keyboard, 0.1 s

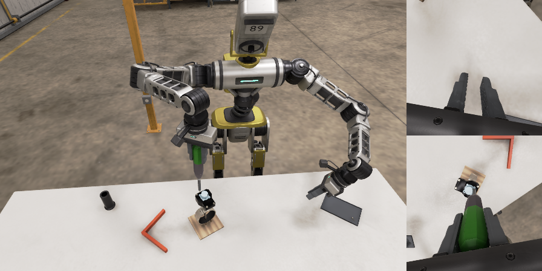R -32 554 533, -1 100 -1, -93 0 38, 30. L 411 826 576, -56 82 7, 56 32 76, 21. Base. Camera 944, -2 65 76, 100 3 0

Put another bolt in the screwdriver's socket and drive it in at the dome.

R> x30 L> d23 f7 s4 k2 e2 l4 z3
